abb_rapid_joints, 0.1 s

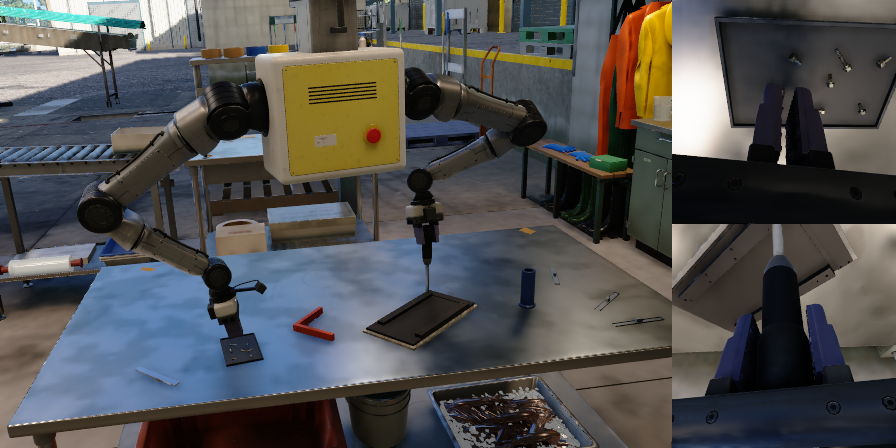R joints 21 75 -75 132 54 -72 60, 181 -337 198, -26 0 -97, 0 -100 0, 35. L joints 29 56 -108 113 20 -43 -13, 145 254 45, -4 -19 -98, -98 19 0, 8. Torso joints 542. Base. Camera -1384 459 819, 90 -30 -31, -33 -94 -5
T_ROB_R: MoveAbsJ [20.8,75.1,-74.9,131.5,54.4,-71.6,60.4], vmax, fine, tool0;
T_ROB_R: g_MoveTo 34.6;
T_ROB_L: MoveAbsJ [28.7,56.5,-108.0,112.5,19.7,-42.6,-13.1], vmax, fine, tool0;
T_ROB_L: g_MoveTo 8.3;
Set_torso [541.8];
Set_base [0.0,0.0,0.0];

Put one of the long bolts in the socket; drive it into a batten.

T_ROB_R: MoveAbsJ [20.5,74.9,-75.1,131.3,53.8,-71.4,60.7], vmax, fine, tool0;
T_ROB_R: g_MoveTo 0.0;
T_ROB_L: MoveAbsJ [28.7,56.5,-108.0,112.6,19.7,-42.6,-13.1], vmax, fine, tool0;
T_ROB_L: g_MoveTo 9.2;
Set_base [0.0,0.2,0.0];
